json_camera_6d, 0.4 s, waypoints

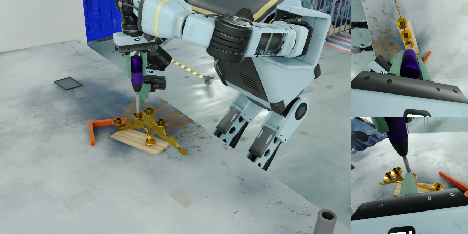R -109 -58 1235, -24 73 -63, -97 -13 22, 0. L -119 -136 1154, 0 88 47, -92 19 -35, 36. Base. Camera 1442, 1 -88 -48
{"right": {"position": [-0.109, -0.058, 1.235], "rotation": [-0.080, -0.666, -0.741, -0.967, -0.129, 0.221], "gripper": 0.000}, "left": {"position": [-0.119, -0.136, 1.154], "rotation": [0.400, 0.427, -0.811, -0.916, 0.191, -0.352], "gripper": 0.036}, "base": [0.000, 0.000, 0.000]}

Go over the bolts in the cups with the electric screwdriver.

{"right": {"position": [-0.110, -0.058, 1.235], "rotation": [-0.080, -0.666, -0.741, -0.967, -0.130, 0.221], "gripper": 0.000}, "left": {"position": [-0.119, -0.138, 1.153], "rotation": [0.395, 0.429, -0.813, -0.919, 0.190, -0.346], "gripper": 0.000}, "base": [0.000, 0.000, 0.000]}
